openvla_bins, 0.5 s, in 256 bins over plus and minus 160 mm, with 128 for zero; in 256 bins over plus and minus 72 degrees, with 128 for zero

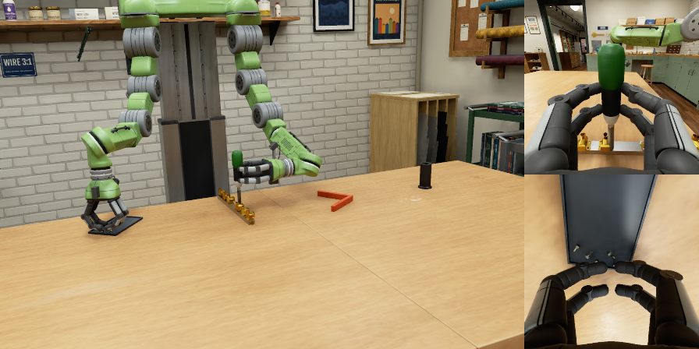R -452 159 1327, 4 99 16, 99 -2 -13, 8, tips 18 -12 131, 18 12 131, -18 12 131, -18 -12 131. L -72 -3 1448, -91 12 -39, -40 -19 89, 21, tips 19 18 145, 18 -19 145, -18 -19 145, -18 19 145. Base. Camera 1242, -5 -97 -25

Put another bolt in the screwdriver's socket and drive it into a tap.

128 128 128 128 128 128 16 128 128 128 128 128 128 128 128 128 128 128 128 128 128 128 128 128 128 14 128 128 128 128 127 130 128 127 130 128 126 127 128 128 128
